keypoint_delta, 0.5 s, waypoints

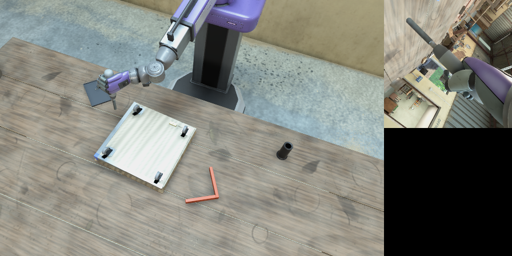R -318 850 745, -90 4 44, -43 13 -89, 0, tips 35 65 102, 18 32 74, 6 29 74, -8 26 68, -20 27 69. Base. Camera 1107, 5 85 53, 100 -5 0

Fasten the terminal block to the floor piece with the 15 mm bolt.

R426530576523500533513502528t499501499i501500498m500500501r499502484l502500482
